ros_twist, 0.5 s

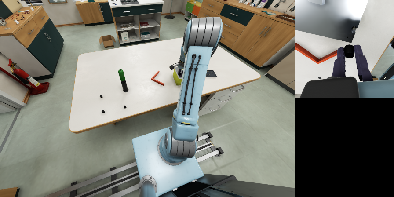R 517 -260 888, 4 0 -100, -96 -29 -4, 17. Base. Camera 9 163 1407, 55 -17 -81, -30 -95 0

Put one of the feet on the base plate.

twist: {linear: {x: 0.006, y: -0.020, z: -0.023}, angular: {x: 0.00, y: 0.00, z: 0.00}}
gripper: {position: 0.000}
cmd_vel: {linear: {x: 0.000, y: 0.000}, angular: {z: 0.000}}
